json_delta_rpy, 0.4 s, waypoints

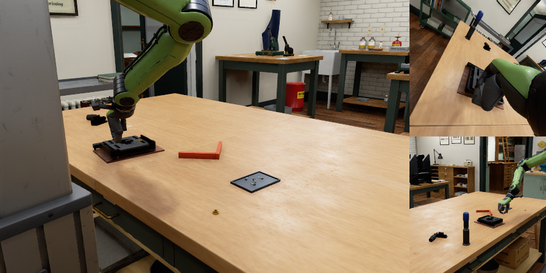R 355 -506 70, 14 -6 -99, 91 -38 15, 2, tips 18 35 106, 18 60 108, 7 44 68, -10 41 61. Base. Camera -529 59 389, 64 -71 -29, -74 -67 -1

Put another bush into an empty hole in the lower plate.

{"arm": {"position": {"x": 15.5, "y": -23.8, "z": 3.5}, "rotation": {"roll": -1.1, "pitch": -2.3, "yaw": -17.2}, "grip": 0.00, "thumb": {"thumb_x": 0.3, "thumb_y": 1.9, "thumb_z": -0.9}, "index": {"index_x": 0.0, "index_y": -1.7, "index_z": -1.1}, "middle": {"middle_x": -0.1, "middle_y": 0.1, "middle_z": 0.6}, "ring": {"ring_x": 0.0, "ring_y": 0.0, "ring_z": -0.1}}, "base": {"forward": 0.1, "left": 0.0, "turn_left": 0.0}}
